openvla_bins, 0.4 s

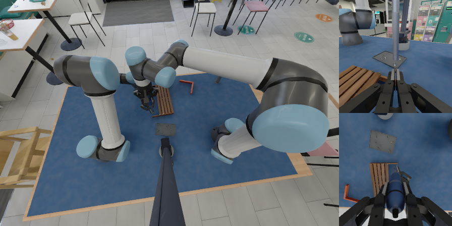R -125 -89 665, 0 43 90, -98 16 -8, 30. L -139 -18 875, 49 85 -17, -86 45 -22, 2. Camera 843, 0 -43 -90

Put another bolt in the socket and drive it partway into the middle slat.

128 129 130 128 128 128 0 128 128 128 128 128 128 0
